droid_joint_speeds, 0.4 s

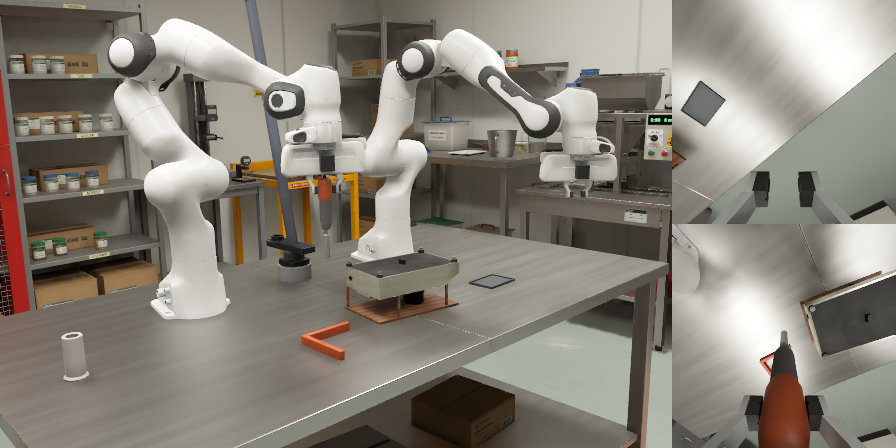R joints 23 -36 12 154 8 62 58, 344 -157 1080, 0 1 -100, 49 87 0, 34. L joints 7 10 -25 120 5 51 -67, 599 535 1010, 0 0 -100, 71 71 0, 24. Camera 1541 -1150 1297, -75 64 -19, 65 76 -3

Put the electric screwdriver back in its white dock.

[-0.27, -0.22, -0.38, 0.19, -0.25, 0.04, -0.47, 1.00, 0.00, 0.00, 0.00, 0.00, 0.00, 0.00, 0.00, 0.70]
